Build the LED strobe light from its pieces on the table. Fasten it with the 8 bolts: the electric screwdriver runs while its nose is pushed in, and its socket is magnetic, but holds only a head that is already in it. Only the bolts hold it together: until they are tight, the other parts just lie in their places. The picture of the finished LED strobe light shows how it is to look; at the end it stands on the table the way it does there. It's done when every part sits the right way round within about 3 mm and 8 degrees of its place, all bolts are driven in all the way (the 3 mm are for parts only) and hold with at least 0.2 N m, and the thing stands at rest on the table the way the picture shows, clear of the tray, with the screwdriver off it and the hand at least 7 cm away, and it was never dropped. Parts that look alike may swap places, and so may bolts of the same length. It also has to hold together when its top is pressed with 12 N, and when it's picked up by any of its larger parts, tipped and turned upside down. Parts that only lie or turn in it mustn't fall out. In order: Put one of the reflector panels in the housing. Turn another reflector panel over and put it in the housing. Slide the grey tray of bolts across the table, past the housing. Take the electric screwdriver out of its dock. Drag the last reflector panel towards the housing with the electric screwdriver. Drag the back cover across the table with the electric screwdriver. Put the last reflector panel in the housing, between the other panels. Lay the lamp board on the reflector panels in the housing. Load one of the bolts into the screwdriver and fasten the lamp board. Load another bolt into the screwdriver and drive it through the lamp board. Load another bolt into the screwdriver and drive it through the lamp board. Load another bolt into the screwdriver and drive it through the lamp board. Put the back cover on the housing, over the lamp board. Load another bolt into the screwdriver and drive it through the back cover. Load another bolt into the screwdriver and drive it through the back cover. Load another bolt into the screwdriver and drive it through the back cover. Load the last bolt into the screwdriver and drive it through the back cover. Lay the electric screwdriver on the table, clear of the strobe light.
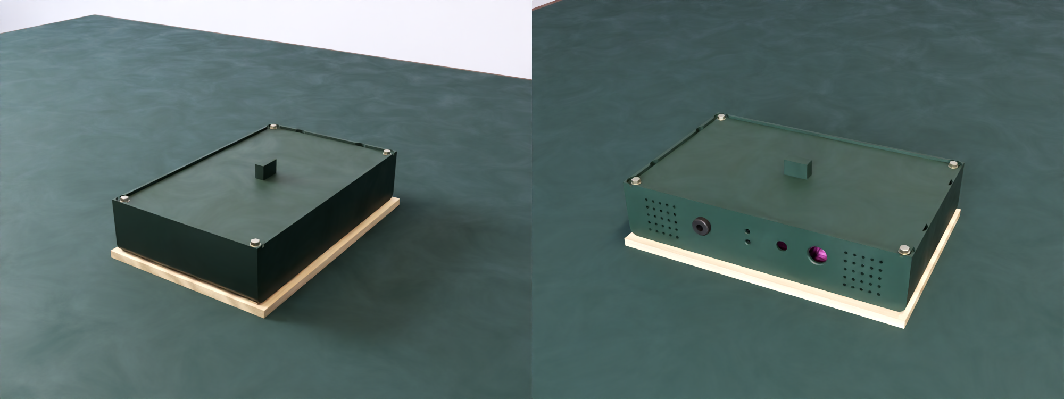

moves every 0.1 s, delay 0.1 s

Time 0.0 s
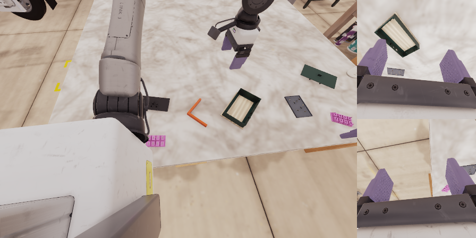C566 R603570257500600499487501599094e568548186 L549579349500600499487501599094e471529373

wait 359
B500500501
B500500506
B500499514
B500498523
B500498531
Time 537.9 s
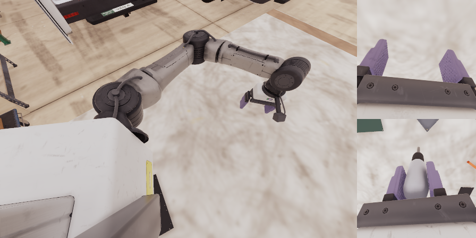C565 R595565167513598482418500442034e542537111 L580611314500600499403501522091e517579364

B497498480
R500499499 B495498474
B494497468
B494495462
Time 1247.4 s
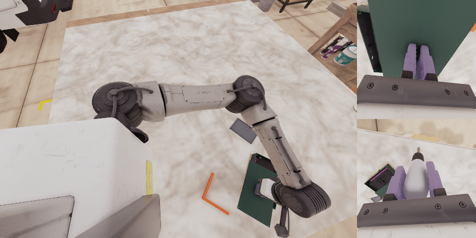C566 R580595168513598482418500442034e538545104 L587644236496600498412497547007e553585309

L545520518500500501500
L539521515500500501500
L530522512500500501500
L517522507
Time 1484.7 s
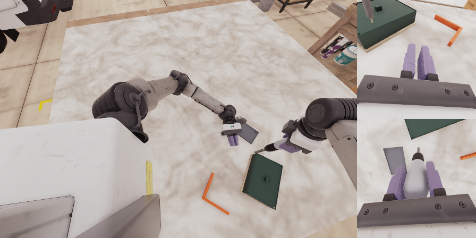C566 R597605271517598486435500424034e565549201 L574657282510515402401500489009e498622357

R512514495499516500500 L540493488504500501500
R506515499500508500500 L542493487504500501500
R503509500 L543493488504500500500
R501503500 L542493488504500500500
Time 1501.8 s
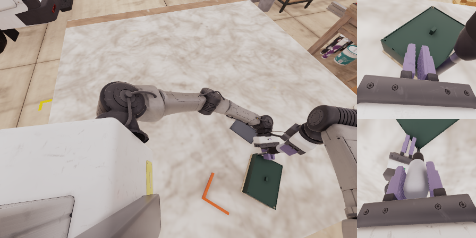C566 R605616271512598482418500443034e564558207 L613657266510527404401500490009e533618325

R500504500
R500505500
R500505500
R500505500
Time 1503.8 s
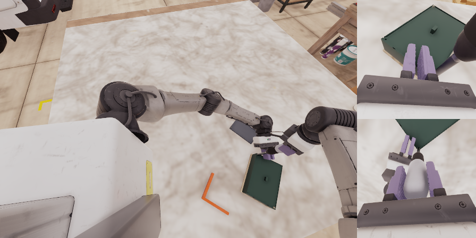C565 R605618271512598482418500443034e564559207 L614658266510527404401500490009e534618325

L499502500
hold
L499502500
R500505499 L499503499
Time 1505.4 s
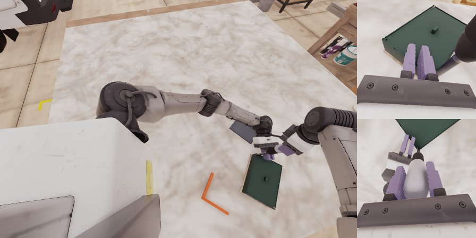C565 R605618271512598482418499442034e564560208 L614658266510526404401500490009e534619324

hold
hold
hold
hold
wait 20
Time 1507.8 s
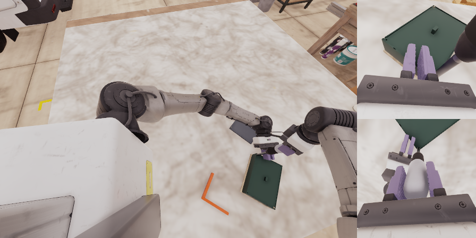C565 R605618271512598482418499443034e564560208 L614658266510526404401500490009e534619324

hold
hold
hold
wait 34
R499501500
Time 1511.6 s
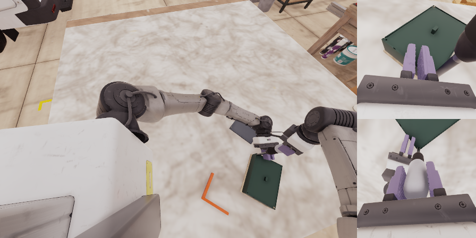C565 R605618271512598482418500443034e564560208 L614658266510526404401500490009e534619324

R499498500
R500496500
R500494499
R500490499
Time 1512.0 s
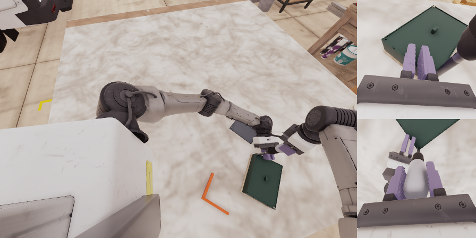C566 R605616271512598482418500443034e564559207 L614658266510526404401500490009e534619324

R500490500
R499494500
R499496500
hold
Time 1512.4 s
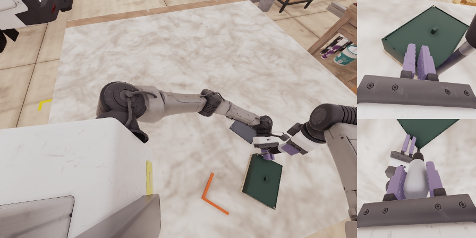C566 R605614270513598482418500443034e564557207 L614658266510526404401500490009e534619324

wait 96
R499499500
R499495500 L498500503
R498489500 L498494507
R491482501 L498485517
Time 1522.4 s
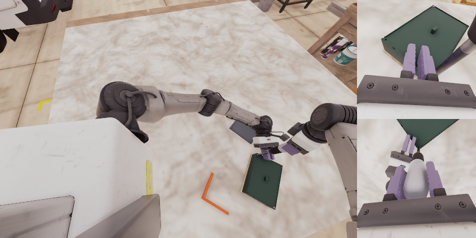C566 R605612270513598482418500443034e564556207 L613658267510526404401500490009e533618326

R482477501 L498478528
R470481502e500479489 L497479540
R460489502 L495483546501501500500
R454493501 L496487545504505497500
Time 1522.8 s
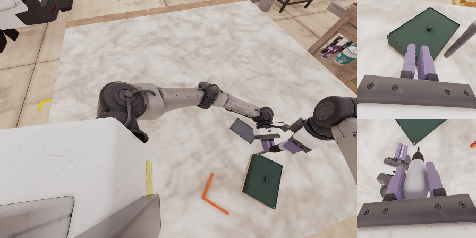C566 R598605271513598482418501443034e564550204 L612650277510527404401500490009e531615334

R453491501e499484493 L498491541508510493500
R454490501 L502497529512516489500
R454490501 L503503516516520486500
R454492501e495487502 L504507507518522484500
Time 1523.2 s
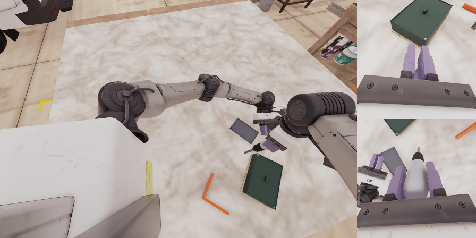C565 R578602271513597482418501443034e564544200 L611647295500537407401510504009e533608337

R456493501 L504509506519523484500
R466500502 L505508507519523484500
R478507501 L506507508519523484500
R488508501 L506507508519523484500
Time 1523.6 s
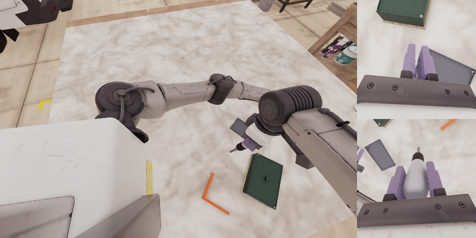C566 R560600272513597482418501443034e562540201 L614650298483565426415528544009e543598326

R495504500 L505507508519523484500
R499501500 L506506509518522484500
L507506510518522484500
L507506510519522484500
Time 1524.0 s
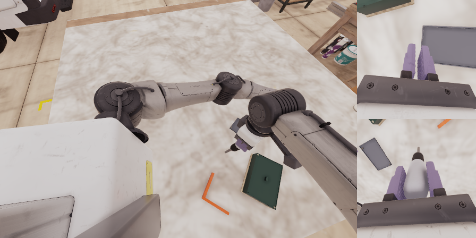C566 R557602272513597482418500443034e562540202 L616652302481584450439530573009e545594325

L507506509519523483500
L507506509518522484500
L507505510517521485500
L507503508515518487500
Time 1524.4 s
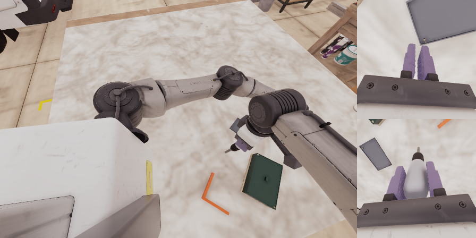C566 R557602272513597482418500443034e562540202 L619655306491598480473517595009e545591329

L505502506512514489500
L503502503507509493500
hold
hold
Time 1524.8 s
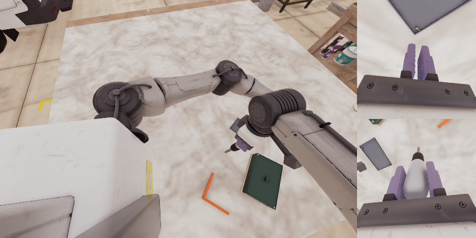C566 R557602272513597482418500443034e562540202 L621656308505600499497502600009e543589332

L501499500500500500500
hold
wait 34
L500501500500500500503
L502506500500500498503
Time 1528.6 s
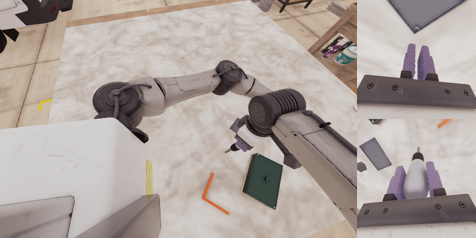C566 R557602272513597482418500443034e562540202 L621656308505600499497502600009e544589332

L504512499500500495497
L506522499501500490497
L507530499501500486500e494512503
L505528499500500488500
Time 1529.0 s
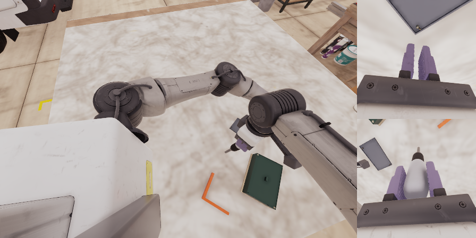C566 R558602272513597482418500443034e562540202 L623661308513599499497501600010e543591332

L504520499500500493497
L503512500500500497497
L501507500
L498504500
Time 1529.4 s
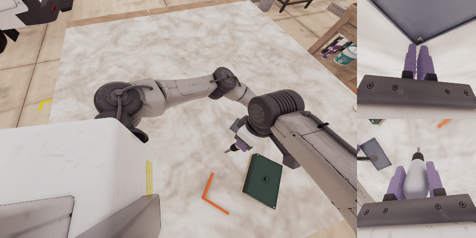C566 R557603272513597482418500443034e562541202 L624671307524597499497501600006e541596332

L496502500
L494501500
L493501500
L492500500
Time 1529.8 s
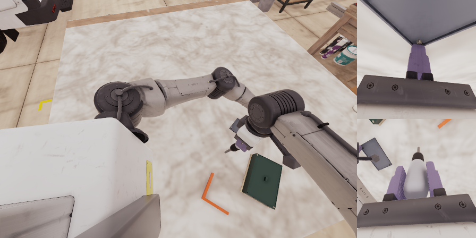C566 R558603272513597482418500443034e562541202 L623672307525597499497502600000e540596333

L493500499
L493500499
L493500500
L493500500
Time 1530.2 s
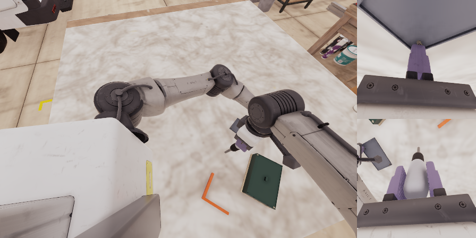C566 R558603272513597482418500443034e562541202 L620672307525597499497501600000e539596336

L494500500
L494500500
L493500500
L493500499
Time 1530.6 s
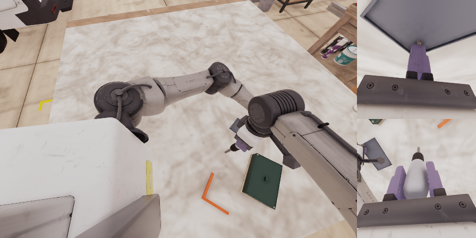C566 R558603272513597482418500443034e562541202 L617672307525597499497501600000e538595338

L493500500
L494500500
L494500500
L493500500
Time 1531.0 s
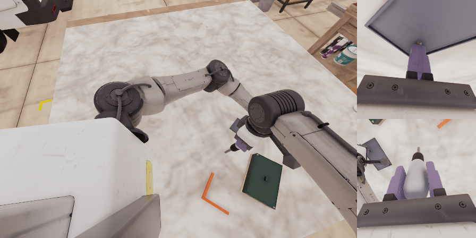C566 R557603272513597482418500443034e562541202 L614672307525597499497501600000e536595341

L493500500
L494500500
L495500500
hold
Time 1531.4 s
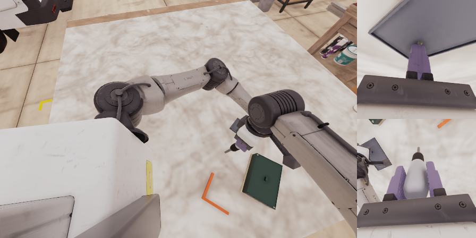C566 R557603272513597482418500443034e562541202 L611672307525597499497501600000e535595343

hold
hold
hold
hold
hold
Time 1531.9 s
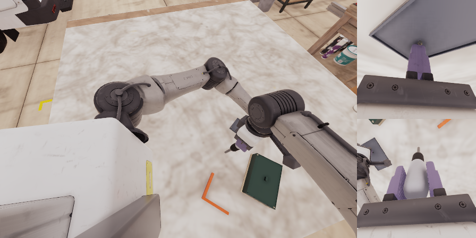C566 R557603272513597482418500443034e562541202 L611672307524597499497501600000e534594344

hold
hold
L500500500
L500499500
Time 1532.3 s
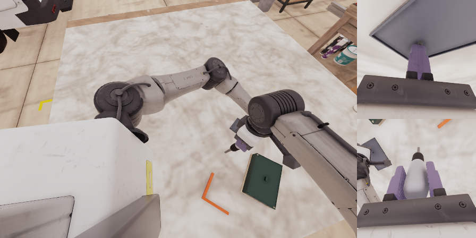C566 R557603272513597482418500443034e562541202 L611672307524597499497502600000e534594344

L501496500
L501492500
L501488500500500501500
L500483501500500504507
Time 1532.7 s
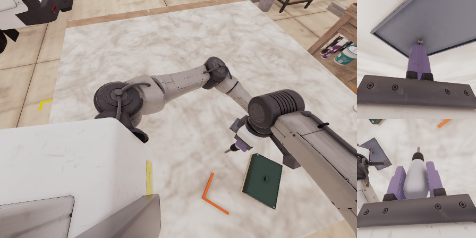C566 R557603272513597482418500443034e562541202 L611670307524597499497501600000e534594344

L497477502500500508500
L495475502500500511509
L495478502500500511500
L496484501500500509500
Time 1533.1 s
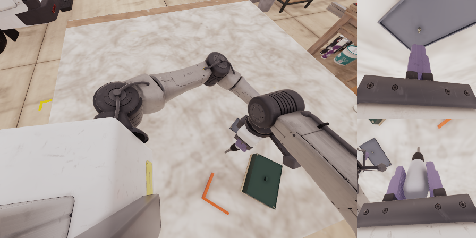C566 R557603272513597482418500443034e562541202 L610661307514599499497501600000e535589344

L497491500500500506500
L498496500
hold
hold
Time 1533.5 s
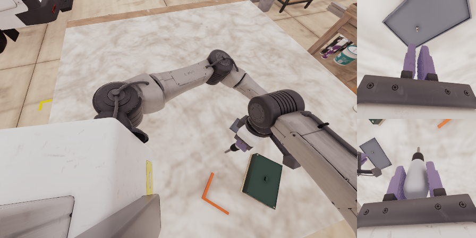C566 R558603272513597482418500443034e562541202 L608657308505600499497501600008e537586344

hold
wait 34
L501502500
L502506501500499500500
L503513501500497501500
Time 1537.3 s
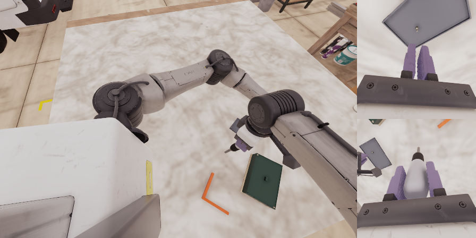C566 R557603272513597482418500443034e562541202 L608657308505600499497501600008e537587344

L505522500500496501500
L506527500500495501500
L506528499500495501500
L505524500500496500500
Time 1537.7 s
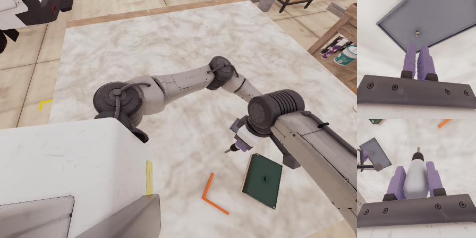C566 R557603272513597482418500443034e562541202 L610666308504600499491501600008e538591339

L503517500
L501510501
L500506501500500500500
hold
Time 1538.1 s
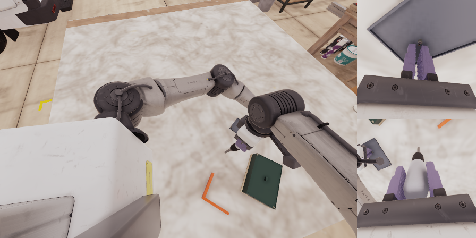C566 R557603272513597482418500443034e562541202 L612673308504600499488501599008e540596335

hold
hold
hold
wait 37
L499499499
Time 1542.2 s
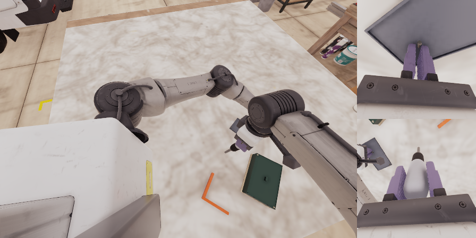C566 R557603272513597482418500443034e562541202 L611674308504600499488501599008e540596335

L498499499
L499500500
L500502501
hold
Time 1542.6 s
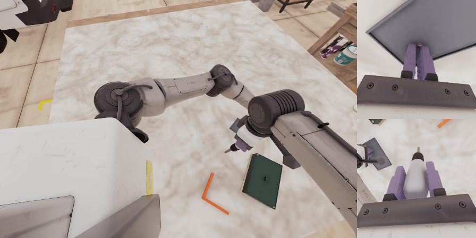C566 R557603272513597482418500443034e562541202 L611674308504600499488501599008e539596335

L500501500500500500497
hold
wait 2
L500501499500500500497
hold
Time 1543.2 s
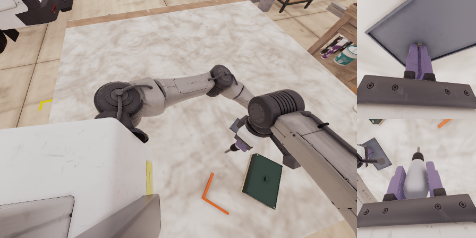C566 R557603272513597482418500443034e562541202 L611674308503600499488501599002e539596335

hold
L500501500500500500504
hold
hold
hold
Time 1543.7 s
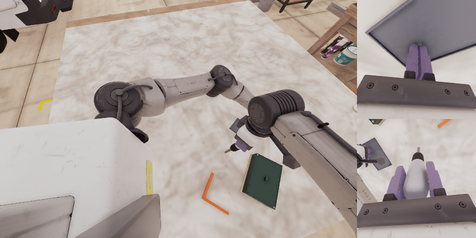C566 R557603272513597482418500443034e562541202 L611674308503600500488501599002e539596335

hold
hold
hold
hold
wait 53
